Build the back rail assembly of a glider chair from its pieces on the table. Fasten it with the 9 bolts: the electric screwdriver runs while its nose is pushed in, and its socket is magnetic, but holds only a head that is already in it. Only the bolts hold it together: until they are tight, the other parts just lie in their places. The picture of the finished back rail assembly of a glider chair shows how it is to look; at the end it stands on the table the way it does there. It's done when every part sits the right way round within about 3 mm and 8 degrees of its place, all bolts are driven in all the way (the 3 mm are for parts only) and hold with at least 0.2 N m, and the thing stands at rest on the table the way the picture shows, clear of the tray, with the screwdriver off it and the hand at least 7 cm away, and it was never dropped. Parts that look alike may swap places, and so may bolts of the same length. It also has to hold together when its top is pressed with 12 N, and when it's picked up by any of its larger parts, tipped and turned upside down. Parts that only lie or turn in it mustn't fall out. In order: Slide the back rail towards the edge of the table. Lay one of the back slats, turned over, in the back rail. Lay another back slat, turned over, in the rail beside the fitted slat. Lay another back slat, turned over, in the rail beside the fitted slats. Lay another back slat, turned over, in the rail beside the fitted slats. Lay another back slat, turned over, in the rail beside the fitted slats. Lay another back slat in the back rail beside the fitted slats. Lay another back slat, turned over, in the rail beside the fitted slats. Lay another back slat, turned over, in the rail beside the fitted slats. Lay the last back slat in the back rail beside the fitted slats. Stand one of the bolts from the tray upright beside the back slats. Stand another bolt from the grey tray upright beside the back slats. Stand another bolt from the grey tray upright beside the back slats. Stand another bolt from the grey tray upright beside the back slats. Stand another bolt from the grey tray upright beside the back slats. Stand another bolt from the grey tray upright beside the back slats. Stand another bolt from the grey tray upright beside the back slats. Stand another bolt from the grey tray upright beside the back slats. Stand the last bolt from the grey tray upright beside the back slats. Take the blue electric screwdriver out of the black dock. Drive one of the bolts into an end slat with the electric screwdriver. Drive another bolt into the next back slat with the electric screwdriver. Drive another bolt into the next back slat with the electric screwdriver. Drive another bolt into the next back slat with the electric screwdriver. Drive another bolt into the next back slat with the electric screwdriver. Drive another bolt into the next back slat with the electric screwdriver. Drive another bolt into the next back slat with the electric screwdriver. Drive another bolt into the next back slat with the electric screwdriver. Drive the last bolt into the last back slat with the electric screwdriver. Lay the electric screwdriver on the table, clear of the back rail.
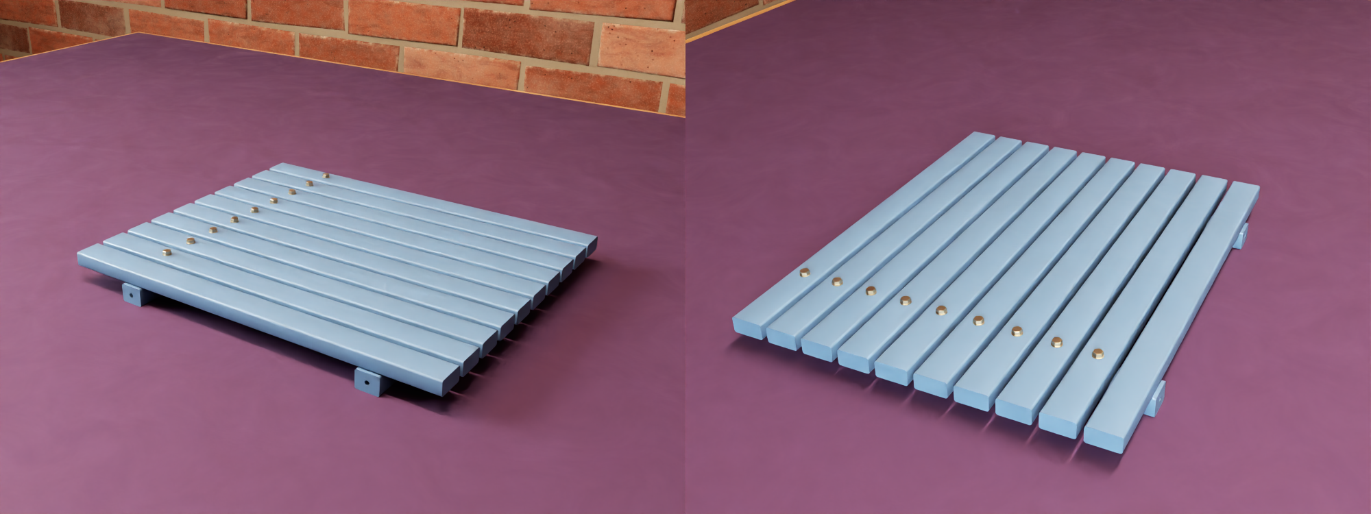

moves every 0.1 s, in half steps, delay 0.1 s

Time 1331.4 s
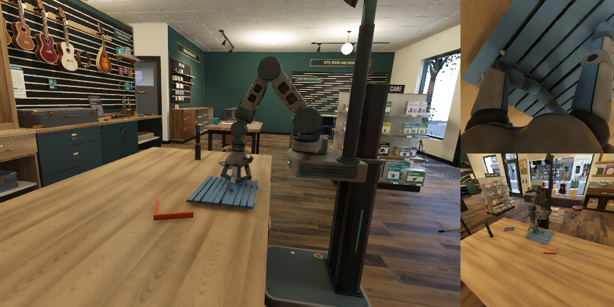C512 R510594520497599488402499518000t500494627i619500643m500507627r381500642e542464522

hold
hold
hold
R503500501
hold
hold
R500500500
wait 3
Rr499500499
Rr501500500
Rt500499500m500501500r501500500
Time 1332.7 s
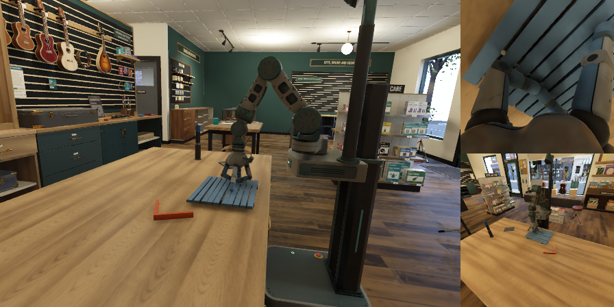C512 R511594520497599488402499518000t500494627i619500643m500507627r380500642e542464522

Rt500497500m500503500
Rt500495500m500505500r501500502
Rt500494500i502500498r498500499
Ri503500497m500503500r499500500
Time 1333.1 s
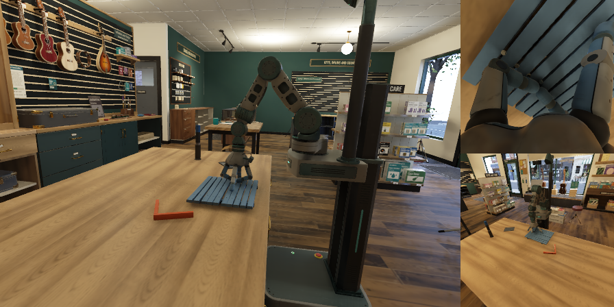C512 R511594520497599488402499518003t500489627i620500642m500511627r380500642e542464522

Ri504500497r496500496
Ri503500497
hold
Rt500497500m500504500
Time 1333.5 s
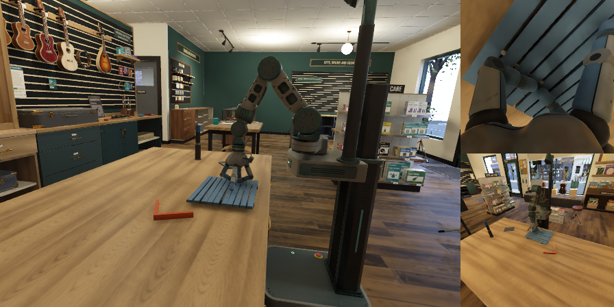C512 R511594520497599488402499518007t500487627i623500639m500513627r377500639e542464522

Ri501500499
hold
hold
hold
R500494500
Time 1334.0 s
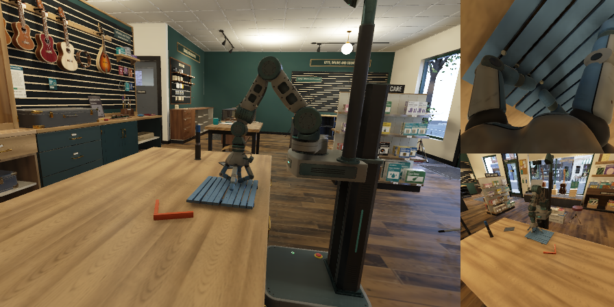C512 R511594520497599488402499518013t500484627i624500638m500516627r376500639e542464522

R501488502502500499500
R501472506508500499500
R502458510514500496500
R503458512516500496500
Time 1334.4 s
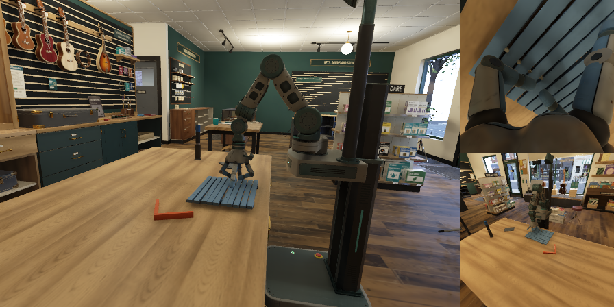C512 R511588522498600493402499518014t500484627i624500638m500516627r376500639e547461519

R501468513514500496500
R499482507510500498500
hold
hold
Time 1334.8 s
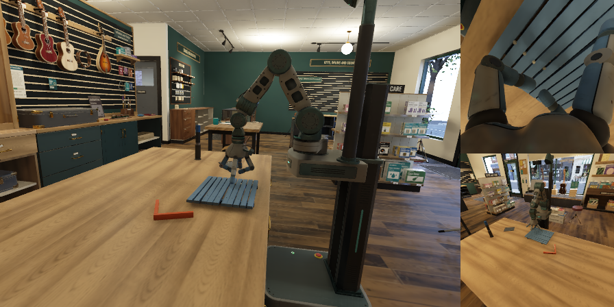C512 R511584523500600500402500518014t500484627i624500638m500516627r376500639e550459515

R501500502
hold
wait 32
R499500503500498500500t500498500m500501500
R499500513500494500500
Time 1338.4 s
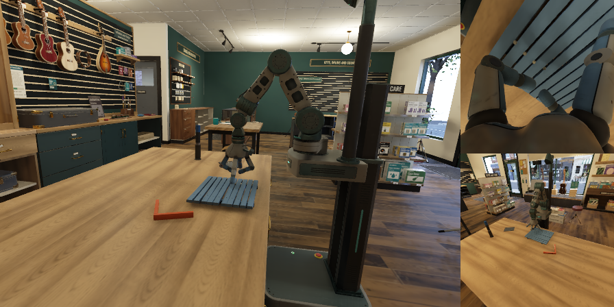C512 R511584524500600500402500518014t500484627i624500638m500517627r376500639e550459515

R496500528500486500500
R491498550500476500500
R487498571500466500500
R484498591500456500500
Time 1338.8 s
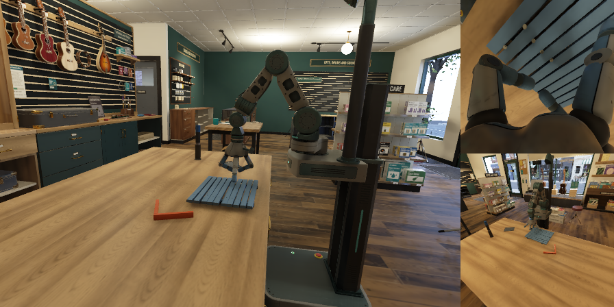C512 R509584534500600500400500501016t500482627i624500638m500517627r376500639e547459521

R483500603500450500500e478510555
R482498606500450500500
R484498600500448500500
R482500601502448499500
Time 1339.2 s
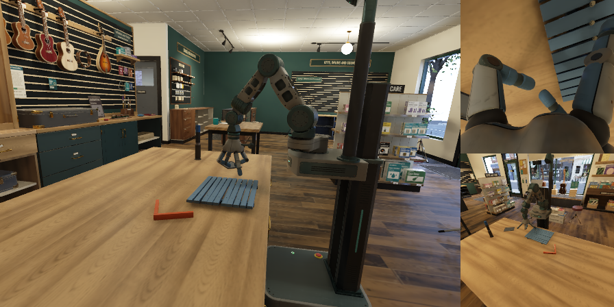C512 R506583555500600499407500464016t500482627i624500638m500517627r376500639e543461534

R482500601502448499500
R484502600501448502500
R483502603501448502500
R484500605503450501500
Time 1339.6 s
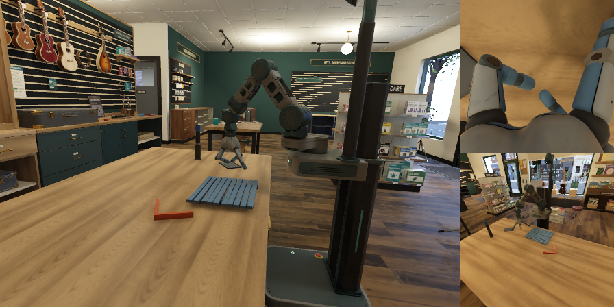C512 R502584577500600500428500431016t500482627i624500638m500517627r376500639e538464547

R485498604502450499500
R485498602500448500500
R483500603500448500500
R483502603501448502500
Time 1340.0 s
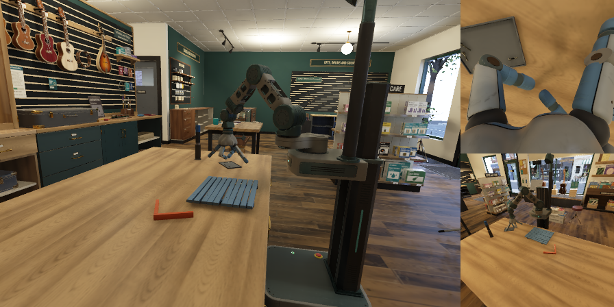C512 R499584599501600500459500409016t500482627i624500638m500517627r376500639e533468562

R485504602501450502500
R487502601501450502500
R487502597503452501500e490534563
R485510589503456501500
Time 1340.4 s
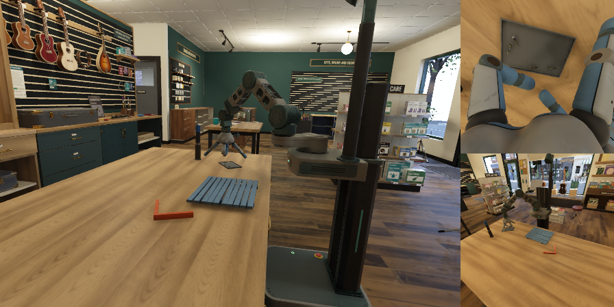C512 R495584621500600500496500400016t500482627i624500638m500517627r376500639e530474577

R486518575500462500500
R490524559500470500500
R496524541501478502500
R497518523501486502500
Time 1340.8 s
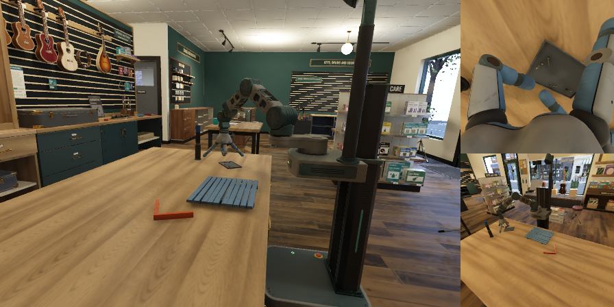C512 R493589634501600499519499402016t500482627i624500638m500517627r376500639e528481588

R499510513501494502500
R499504507
hold
hold
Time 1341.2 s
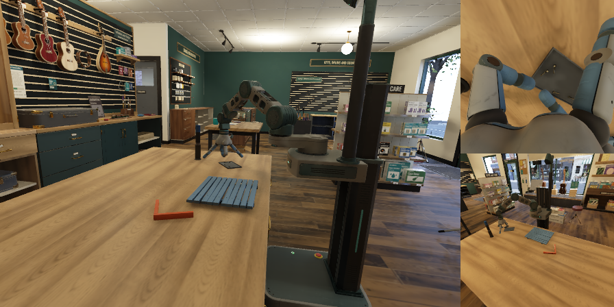C512 R493590636500600500522500402016t500482627i624500638m500517627r376500639e528483589

hold
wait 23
R504504498
R509510496
R516518491
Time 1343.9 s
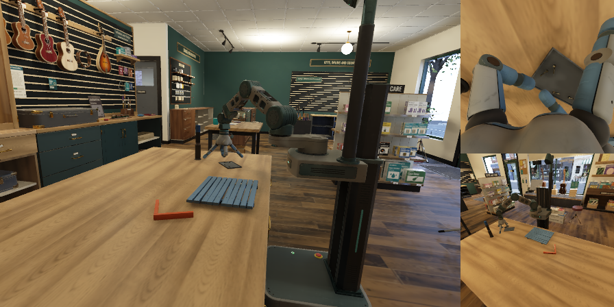C512 R494591636500600500522500402016t500482627i624500638m500517627r376500639e528483589

R519524490502498499500
R515526494
R509524496
R504524498
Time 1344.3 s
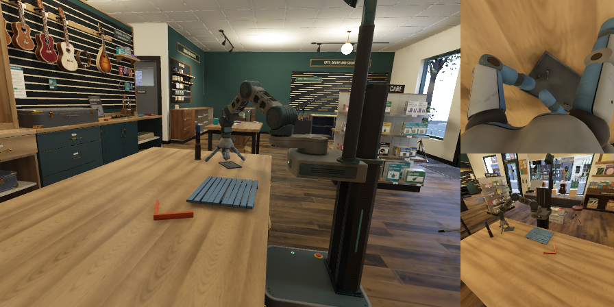C512 R497596634500600500523500403016t500482627i624500638m500517627r376500639e528484590

R502524499
R500524500
R500522500r499500499
R500524500
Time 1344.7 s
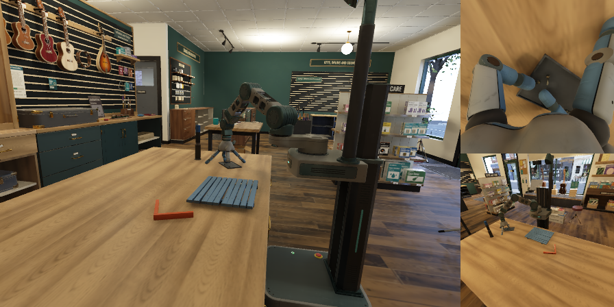C512 R497600634500600501523501403016t500482627i626500636m500517627r374500636e528486591

R502526499
Rt500500501
Rt500500502i496500503r503500503
Ri496500504r504500504
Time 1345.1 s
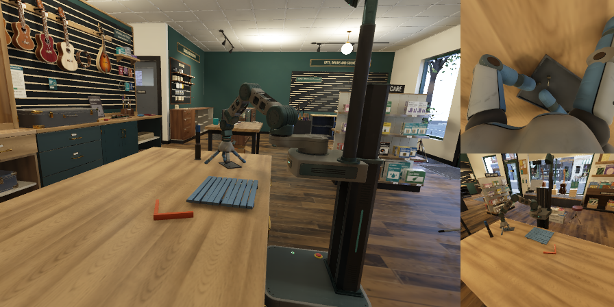C512 R497600634500600502523502403015t500484625i628500634m500517627r372500634e527486591

Rt500499503i495500505r505500505
Rt500498504i495500504r506500506
Ri494500506r507500507
Rt500503502i495500505m500495500r506500505
Ri496500504r504500504
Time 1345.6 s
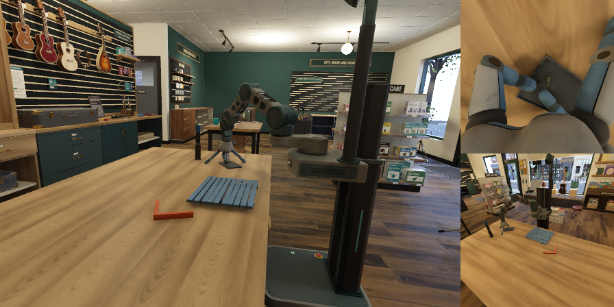C512 R497600634499600502523502403014t500485626i628500634m500517627r372500634e528486591

Rt500504502m500495500
Rt500504501m500495500
Rt500504501m500495500
Rt500504501m500495500
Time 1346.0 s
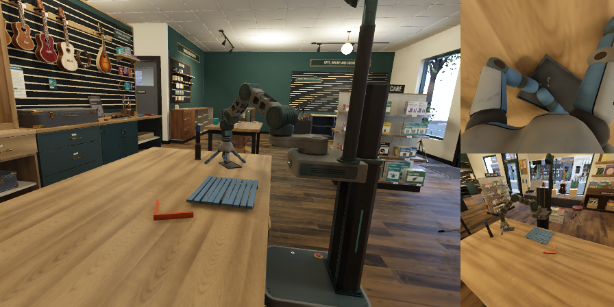C512 R497600634500600502523502403001t500491627i628500634m500511627r371500633e527486591

Rt500500501m500499500
Rt500501499i495500505m500498498r506500506
Rt500502498i493500507m500497497
Rm500497498
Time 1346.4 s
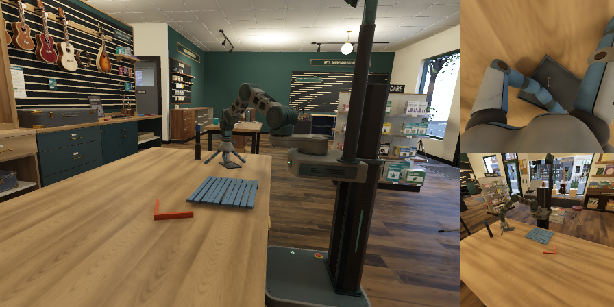C512 R497600634500600501523501403000t500493627i628500634m500508626r371500633e527486591

hold
Rm500497498
Ri493500507
hold
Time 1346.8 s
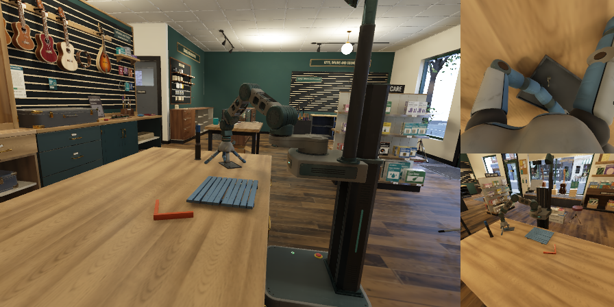C512 R497600634500600501523501403000t500493626i628500634m500507626r370500632e527486591

hold
hold
hold
R501516497m500499499
